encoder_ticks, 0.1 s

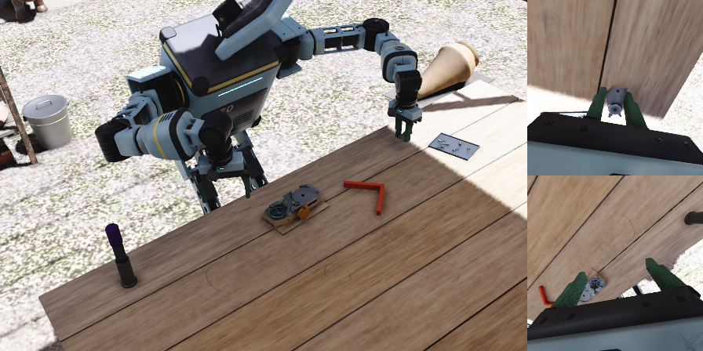R joints 137 47 -89 86 -79 104 71, 556 -301 268, 0 0 -100, -51 -86 0, 104. L joints 108 76 -83 104 87 -84 -62, 471 441 72, 1 -3 -100, -100 0 -1, 31. Torso joints 354. Base. Camera 1666 -848 1288, -67 41 -62, 57 82 -8
3610,2579,1040,3029,1144,3232,2861,104,3278,2908,1108,3229,3039,1090,1347,31,354,0,0,2048

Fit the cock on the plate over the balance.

3609,2579,1040,3029,1144,3232,2861,104,3274,2860,1119,3283,3029,1067,1374,21,354,0,0,2048
